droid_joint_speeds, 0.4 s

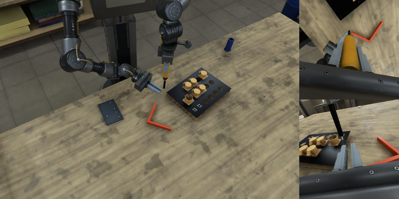R joints 55 15 -123 94 53 -34 -127, 536 55 105, 75 64 -18, 65 -76 0, 10. L joints 113 7 -116 90 -67 23 57, 548 79 282, 0 0 -100, 91 -42 0, 30. Torso joints 771. Base. Camera 1242 -256 1047, -56 21 -80, 31 95 3

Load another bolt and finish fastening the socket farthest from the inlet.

[0.33, 0.38, -0.04, 0.35, -0.73, 0.03, 0.18, 0.91, 0.05, 0.51, -0.08, 0.56, 0.04, -0.21, 0.00, 1.00, 0.001, 0.000, 0.000, 0.000]
